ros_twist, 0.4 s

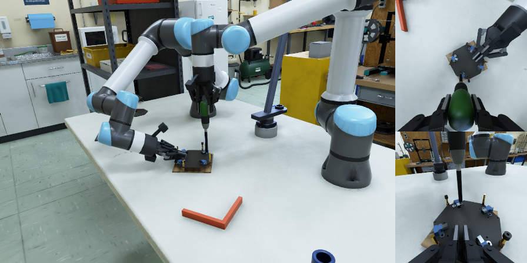R 454 -2 804, -85 27 -45, 32 94 -4, 7. L 352 30 975, 0 0 -100, 38 -92 0, 36. Camera 917 860 1295, -50 -78 -38, -83 55 -5

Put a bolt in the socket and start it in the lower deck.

right_twist: {linear: {x: 0.000, y: 0.000, z: 0.000}, angular: {x: 0.00, y: 0.00, z: 0.00}}
right_gripper: {position: 0.009}
left_twist: {linear: {x: 0.000, y: 0.000, z: -0.004}, angular: {x: 0.00, y: 0.00, z: 0.00}}
left_gripper: {position: 0.026}
